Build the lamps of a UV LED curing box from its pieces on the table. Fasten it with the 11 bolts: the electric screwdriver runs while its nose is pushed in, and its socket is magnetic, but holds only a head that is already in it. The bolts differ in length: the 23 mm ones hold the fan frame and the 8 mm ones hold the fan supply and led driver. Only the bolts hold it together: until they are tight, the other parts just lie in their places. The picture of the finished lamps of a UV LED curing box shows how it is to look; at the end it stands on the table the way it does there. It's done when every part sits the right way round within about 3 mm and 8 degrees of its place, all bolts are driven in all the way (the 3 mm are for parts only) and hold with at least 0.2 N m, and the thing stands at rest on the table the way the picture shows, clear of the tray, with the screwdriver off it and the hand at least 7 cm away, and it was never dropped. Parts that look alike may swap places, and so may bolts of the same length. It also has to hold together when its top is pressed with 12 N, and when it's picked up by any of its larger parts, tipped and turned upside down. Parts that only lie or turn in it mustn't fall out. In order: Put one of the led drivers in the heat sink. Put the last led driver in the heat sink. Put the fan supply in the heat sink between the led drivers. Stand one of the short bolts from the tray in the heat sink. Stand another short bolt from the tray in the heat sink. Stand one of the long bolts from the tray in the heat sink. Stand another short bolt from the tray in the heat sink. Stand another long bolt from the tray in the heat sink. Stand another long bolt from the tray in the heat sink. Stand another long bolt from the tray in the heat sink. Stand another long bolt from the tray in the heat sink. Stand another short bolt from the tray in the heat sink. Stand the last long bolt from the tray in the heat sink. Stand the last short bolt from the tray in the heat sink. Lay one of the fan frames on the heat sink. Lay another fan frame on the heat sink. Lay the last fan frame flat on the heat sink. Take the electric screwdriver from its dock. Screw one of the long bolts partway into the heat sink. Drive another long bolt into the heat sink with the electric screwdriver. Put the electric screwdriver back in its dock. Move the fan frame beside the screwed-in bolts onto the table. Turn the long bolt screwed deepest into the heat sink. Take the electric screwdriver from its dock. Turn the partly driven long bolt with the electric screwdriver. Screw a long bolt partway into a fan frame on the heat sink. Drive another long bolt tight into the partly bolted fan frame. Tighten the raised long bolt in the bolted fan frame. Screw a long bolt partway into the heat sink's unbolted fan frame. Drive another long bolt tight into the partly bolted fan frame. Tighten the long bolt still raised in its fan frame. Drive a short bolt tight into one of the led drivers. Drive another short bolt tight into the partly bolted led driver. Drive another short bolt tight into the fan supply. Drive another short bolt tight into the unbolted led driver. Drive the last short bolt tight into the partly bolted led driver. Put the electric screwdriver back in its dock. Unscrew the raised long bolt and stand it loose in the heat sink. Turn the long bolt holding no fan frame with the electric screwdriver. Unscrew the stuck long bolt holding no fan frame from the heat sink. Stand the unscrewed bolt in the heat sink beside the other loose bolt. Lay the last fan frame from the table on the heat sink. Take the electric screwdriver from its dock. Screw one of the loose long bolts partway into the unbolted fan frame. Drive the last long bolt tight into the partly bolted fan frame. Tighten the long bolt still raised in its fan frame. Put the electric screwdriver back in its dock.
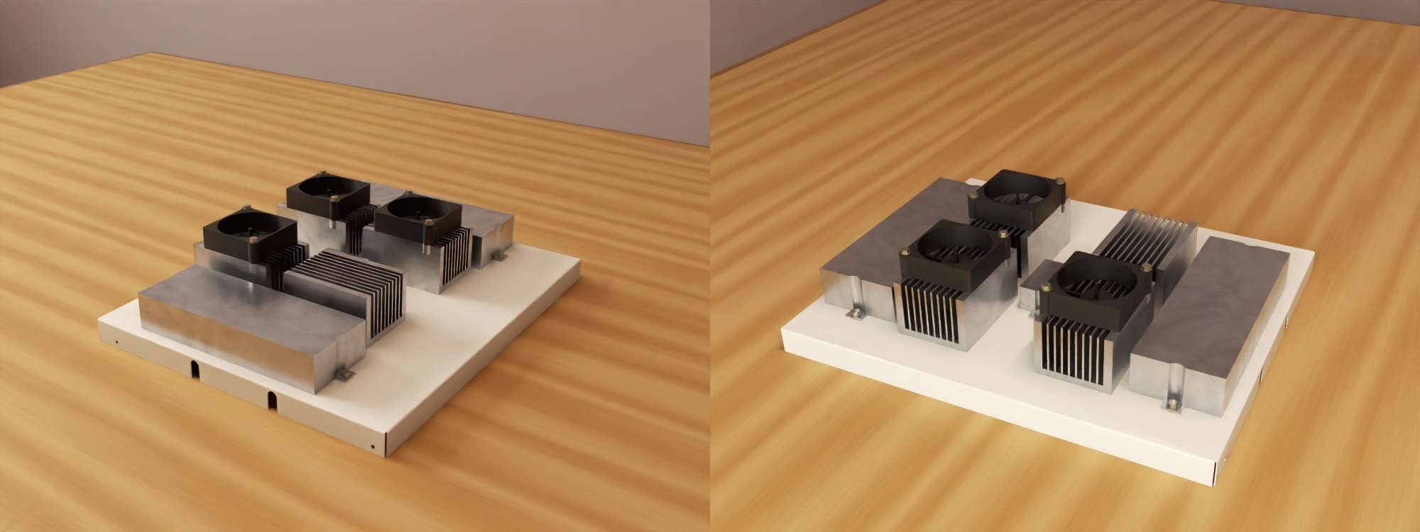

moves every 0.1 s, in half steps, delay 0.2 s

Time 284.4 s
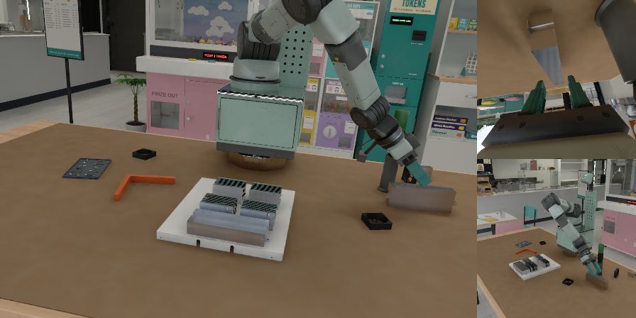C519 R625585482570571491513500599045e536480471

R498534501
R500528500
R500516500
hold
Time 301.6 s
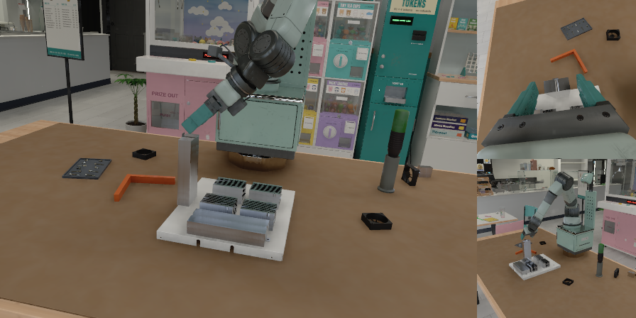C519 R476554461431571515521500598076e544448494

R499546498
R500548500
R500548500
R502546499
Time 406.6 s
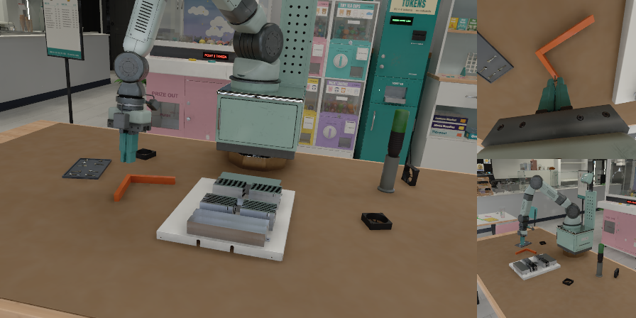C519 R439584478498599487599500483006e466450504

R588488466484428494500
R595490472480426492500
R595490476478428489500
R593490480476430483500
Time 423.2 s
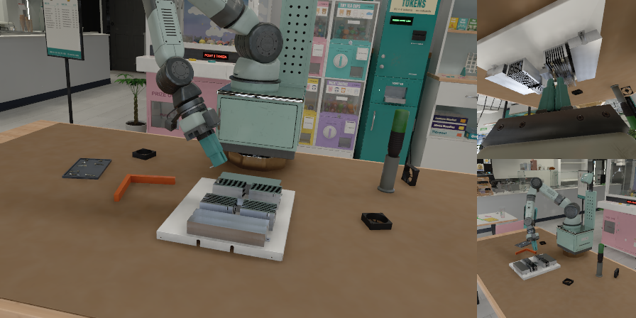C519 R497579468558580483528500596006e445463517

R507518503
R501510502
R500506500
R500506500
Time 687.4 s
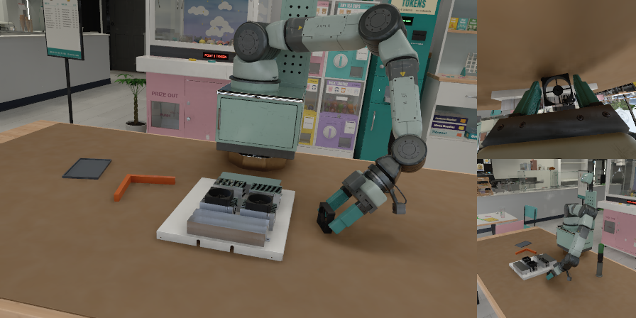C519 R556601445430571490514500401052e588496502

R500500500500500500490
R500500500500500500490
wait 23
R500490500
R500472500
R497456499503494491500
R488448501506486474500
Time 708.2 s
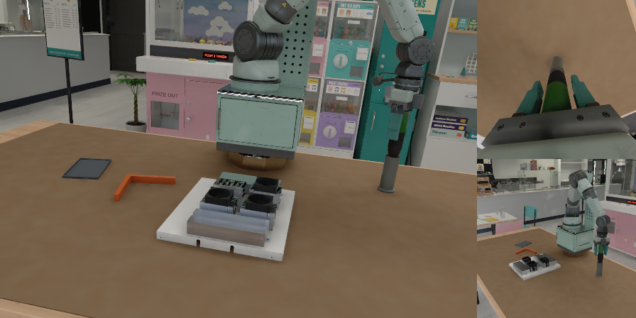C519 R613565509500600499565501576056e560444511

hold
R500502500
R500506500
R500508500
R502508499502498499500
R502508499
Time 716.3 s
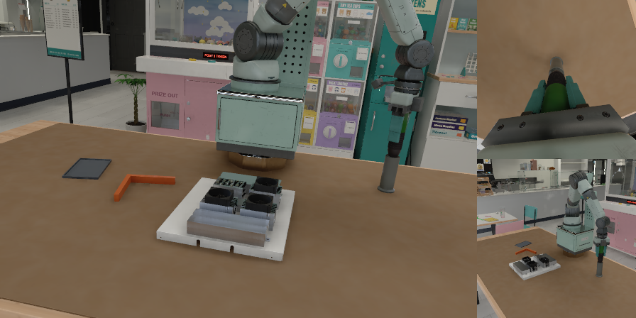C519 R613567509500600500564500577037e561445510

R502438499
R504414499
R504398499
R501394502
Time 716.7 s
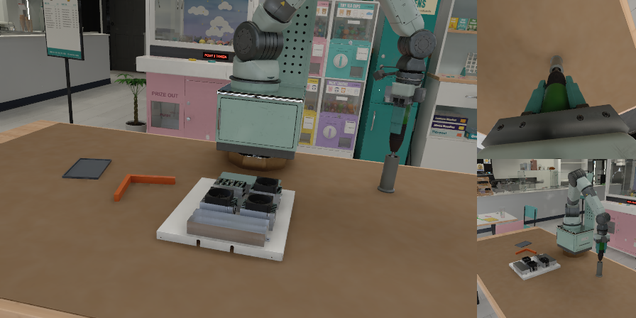C519 R614556509500600500564500577037e556440512

R485402493500504500500
R458426478501510502500
R429450464501516502500
R410468457500518500500
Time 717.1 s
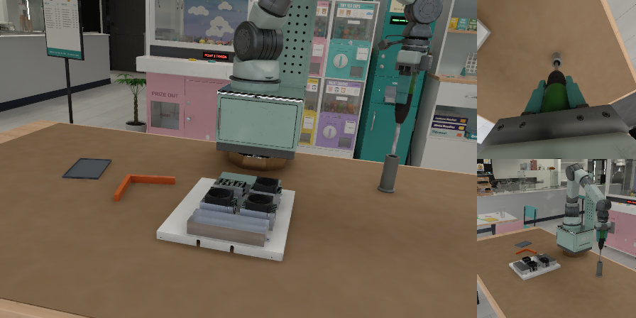C519 R610537507500600500566500575037e544431519

R404480454500522500500
R406490458500524500500
R402492460498524501500
R396492462498526501500
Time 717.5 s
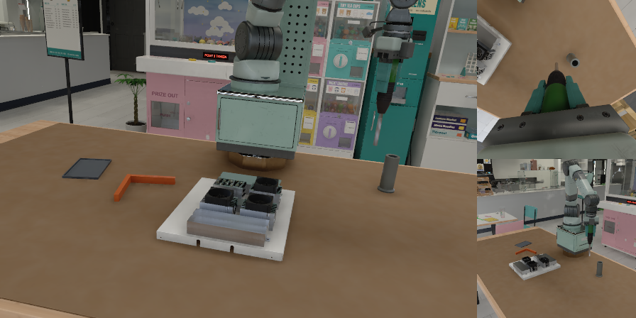C519 R591533498500600501577499564037e532425525

R396492465500526500500
R398496468501528502500
R395500467501530502500
R395502467500532500500
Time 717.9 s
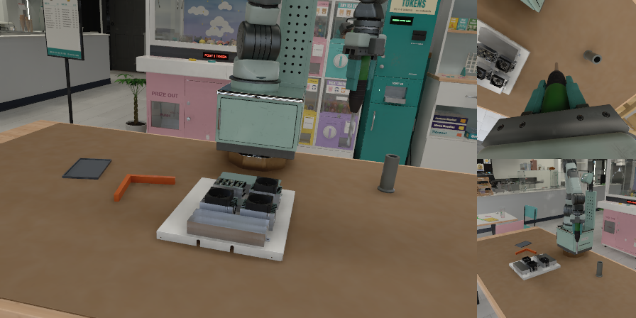C519 R570532491500600500587499549037e523421533

R397504466498532501500
R400504464499532503500
R399506462501534502500
R403506464500534500500
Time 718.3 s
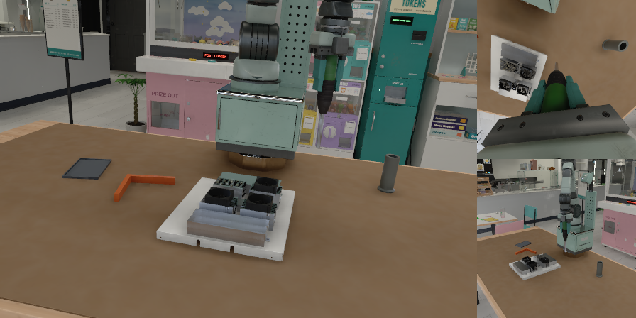C519 R549533484500600500596500527037e518420537

R402508463498534501500
R402510460498532501500
R403512457500530500500
R403512457500530500500
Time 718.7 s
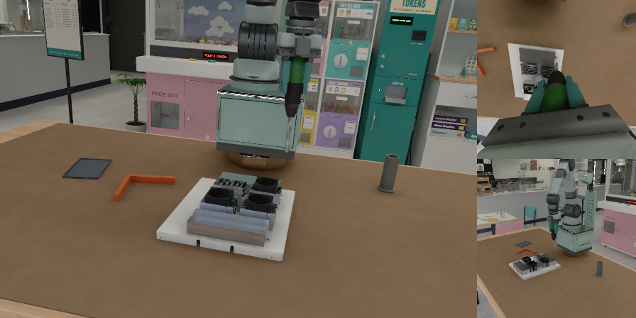C519 R529535476500600500600500504037e514420534

R409514458501528502500
R423518465499522503500
R440524473498516501500
R460526481500510500500
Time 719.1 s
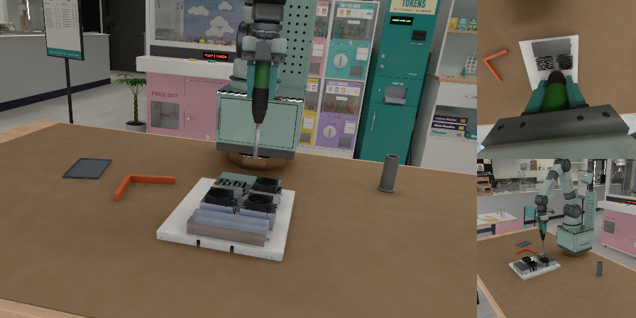C519 R510539468500600501599500484037e509423526

R482522488500506500500
R494514495
R499508498
R499504498
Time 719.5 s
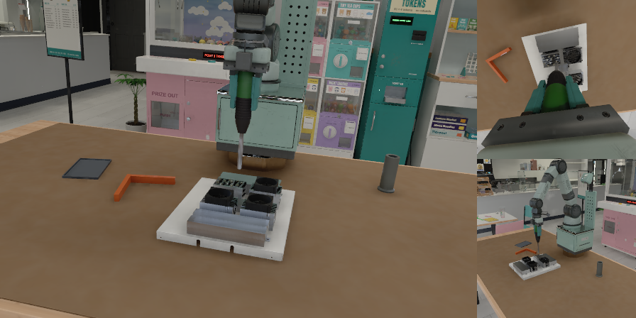C519 R504544465500600500598500479037e506425521

R499504498
R500504500
R500504500
hold
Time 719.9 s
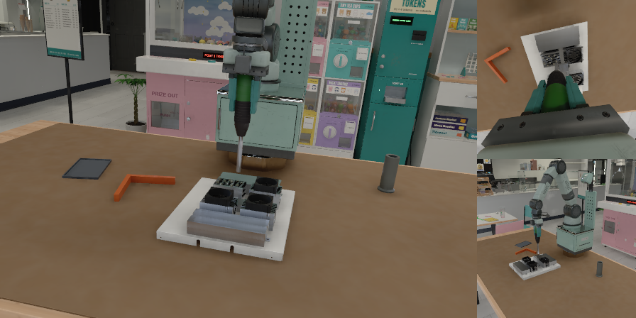C519 R504545465500600500598500479037e506425519

hold
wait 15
R500502500
R500510500
R498516501
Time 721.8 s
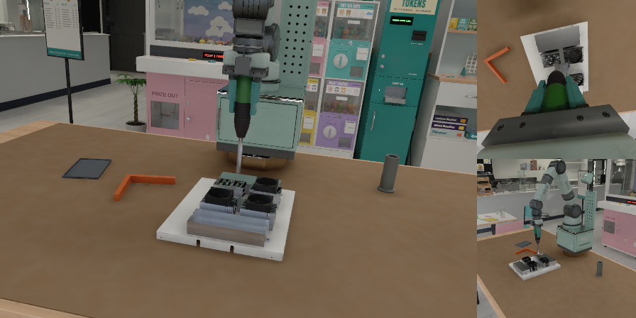C519 R504546465500600500598500479037e505426519

R498518501
R498518501
R500518500
R501516502
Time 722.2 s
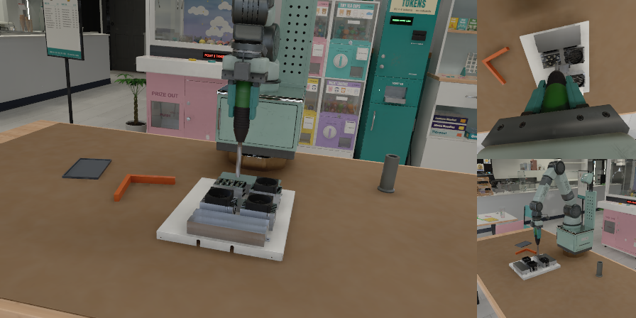C519 R504549465500600500598500479037e505427516

R501512502
R500506500
R501504497
R501506497
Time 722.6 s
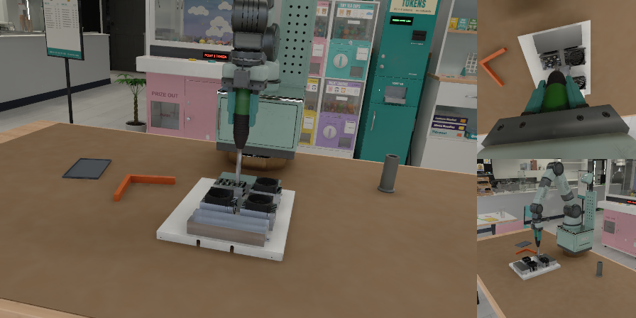C519 R504553465500600500598500479037e504428514

R500508500
R498510501
R500510500
R500510500
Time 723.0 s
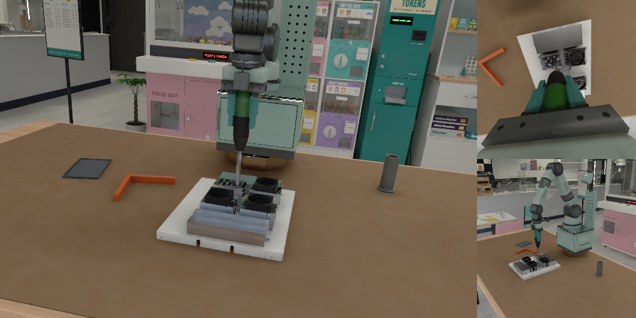C519 R504554465500600500598500479037e504429513

hold
hold
hold
hold
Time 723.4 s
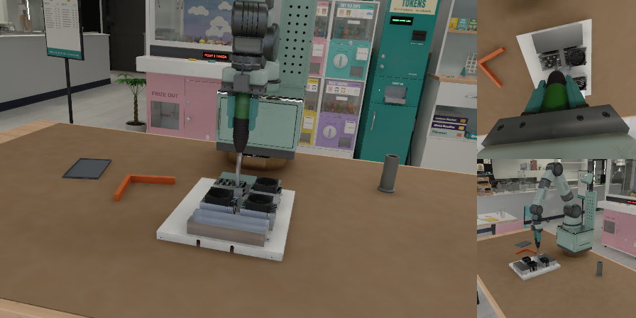C519 R504554465500600500598500479037e504429512

hold
hold
hold
hold
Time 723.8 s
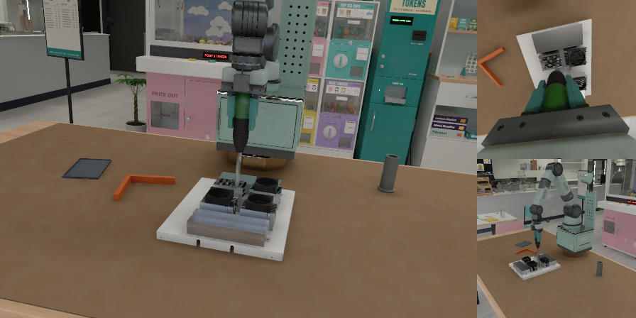C519 R504554465500600500598500479037e504429512

hold
hold
hold
hold
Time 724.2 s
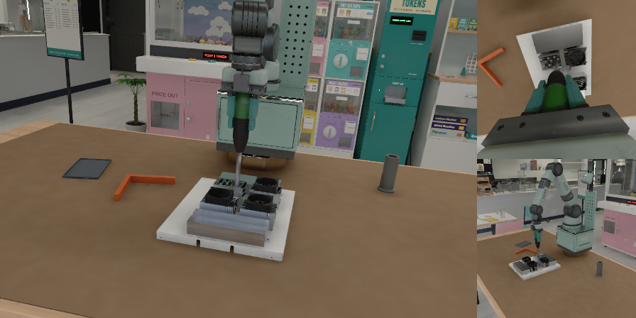C519 R504554465500600500598500479037e504429512

R501496502
R501478502
R507456503
R516432506
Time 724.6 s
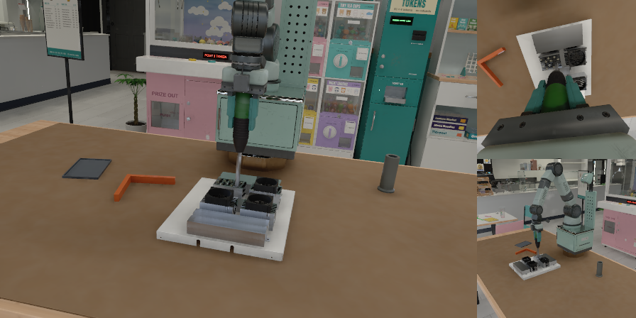C519 R504553465500600500598500479037e505428514

R533424513
R553436522
R559462525
R544490521
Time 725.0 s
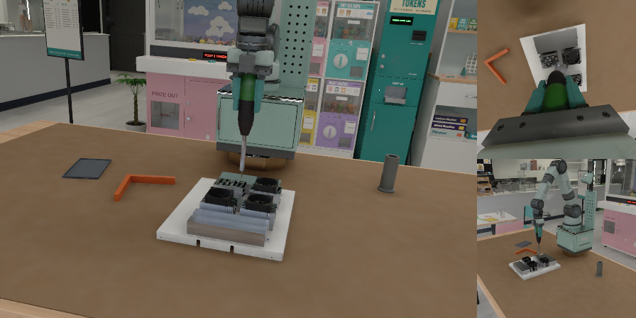C519 R509541467500600500598500479037e509423525

R526504514
R510510508
R501506502
R499504498
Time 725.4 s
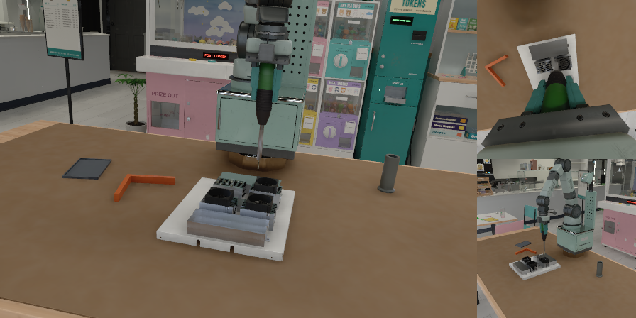C519 R517539471500600500598500479037e511422528

R500504500
R500504500
R500502500
R500500500
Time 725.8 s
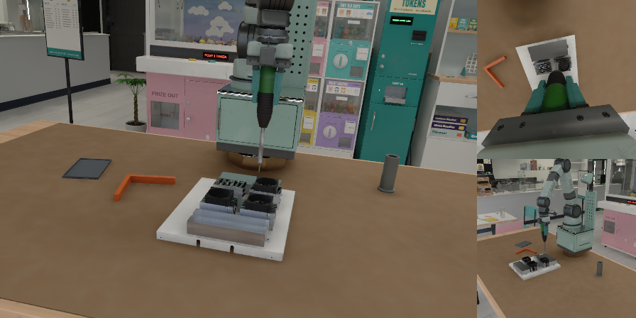C519 R517540471500600500598500479037e511422526

hold
hold
hold
hold
hold
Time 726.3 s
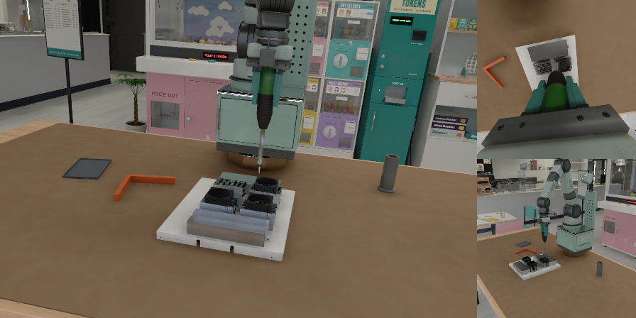C519 R517541471500600500598500479037e511423526

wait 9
R500498500
R500502500
R500506500
R500508500
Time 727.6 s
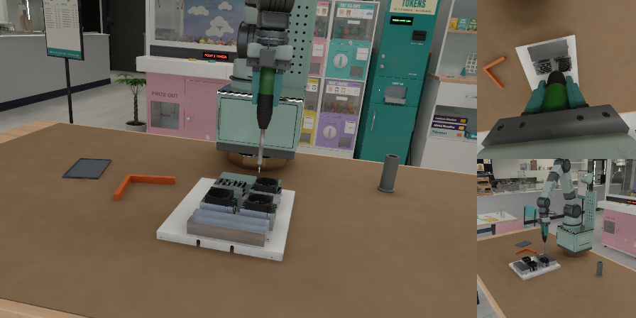C519 R517541471500600500598500479037e511423526

R500508500
R500508500
R500508500
R500508500
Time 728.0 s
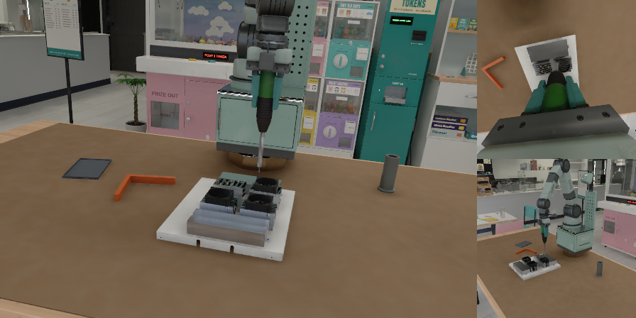C519 R517543471500600500598500479037e511423524

R500508500
R503508501
R503508501
R502508499
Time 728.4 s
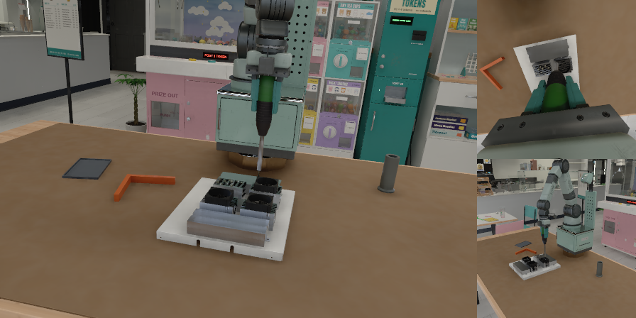C519 R517546471500600500598500479037e511424522

R500508500
R500508500
R500508500e492504491
R500498500
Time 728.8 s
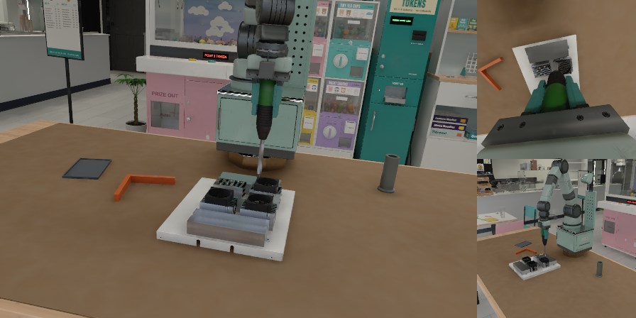C519 R517548471500600500598500479037e511425521

R500496500
hold
hold
hold
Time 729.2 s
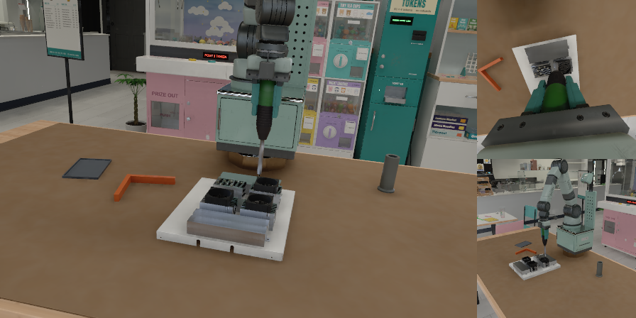C519 R517548471500600500598500479037e510425521

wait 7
R499500498
hold
R497500499
R497500499
R496500498
hold
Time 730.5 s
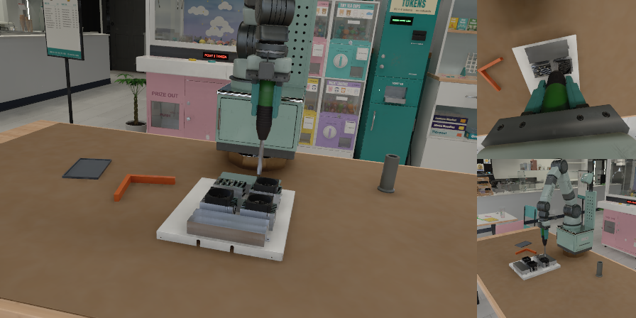C519 R517548471500600500598500479037e509425520

R499498498
hold
hold
R501500502
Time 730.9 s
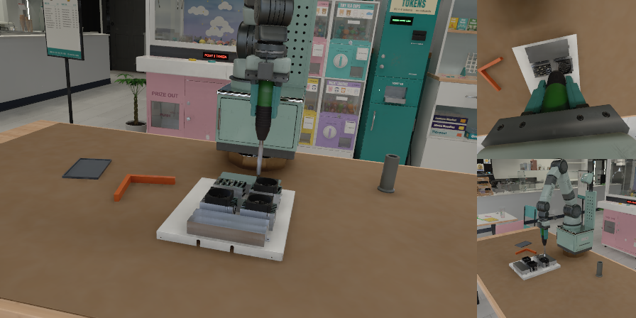C519 R517548470500600501598500479037e509425520

hold
hold
hold
R500498500
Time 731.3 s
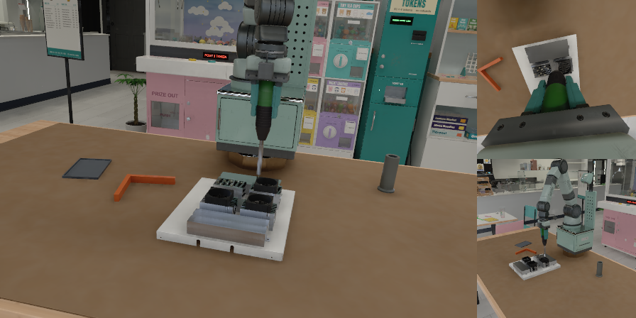C519 R517548471500600500598500479037e509425520

hold
hold
R500500500
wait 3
Re517500500
hold
hold
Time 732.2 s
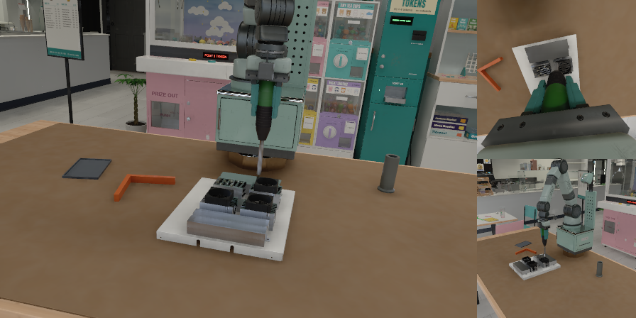C519 R517548471500600500598500479037e510425520

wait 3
R500502500
R500504500
R500506500
R500506500
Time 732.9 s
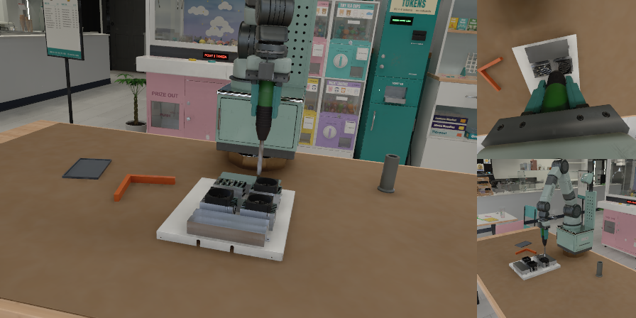C519 R517548471500600500598500479037e512425520

R500506500
R498506501
hold
hold
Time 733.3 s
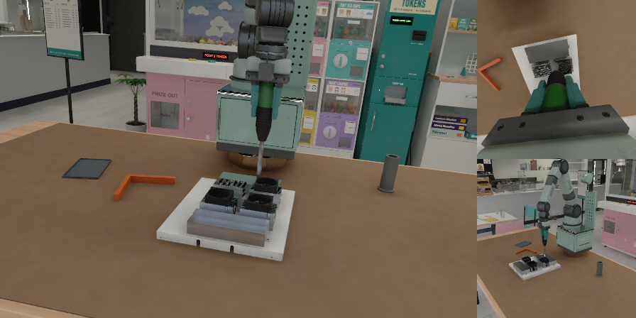C519 R517548471500600500598500479037e511425520

hold
hold
hold
hold
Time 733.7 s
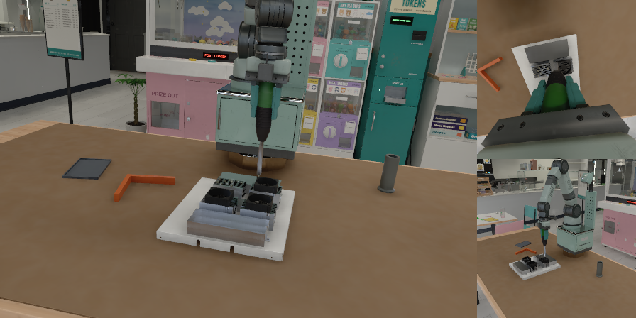C519 R517549471500600500598500479037e511425520

R500504500
hold
hold
hold
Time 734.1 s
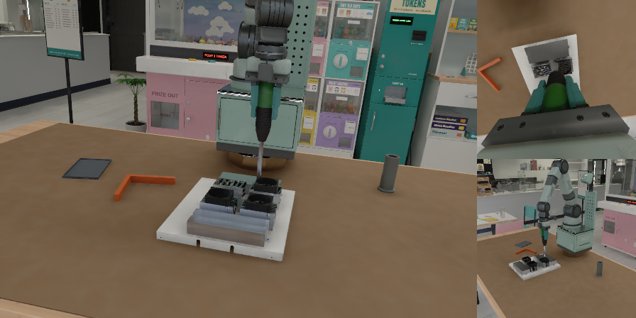C519 R517549471500600500598500479037e511425520

hold
hold
hold
hold
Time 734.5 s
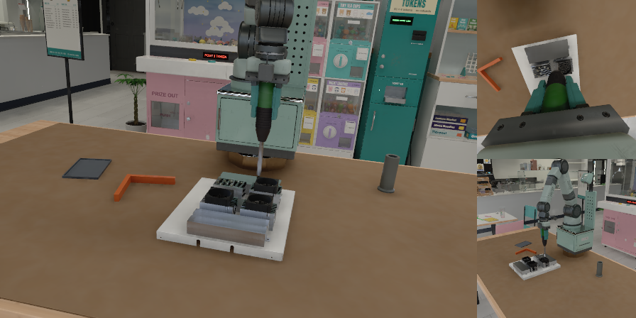C519 R517549471500600500598500479037e511425520

hold
hold
hold
hold
